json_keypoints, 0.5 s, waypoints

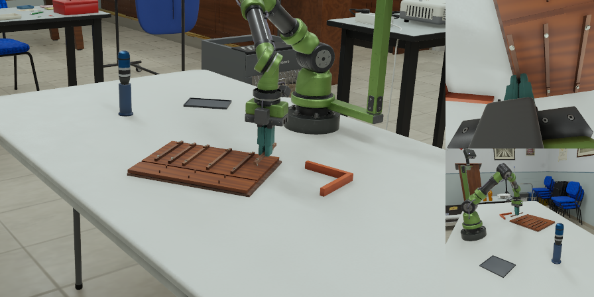R 364 225 60, 0 0 -100, 53 -85 -1, 6. Camera 1341 1396 598, -55 -76 -33, -81 58 2
{"arm": {"points": [365.0, 224.0, 179.6, 357.6, 235.5, 59.7, 371.2, 213.7, 59.5]}}

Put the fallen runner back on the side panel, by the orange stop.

{"arm": {"points": [364.0, 228.4, 165.0, 358.2, 237.4, 45.0, 368.9, 220.4, 44.9]}}
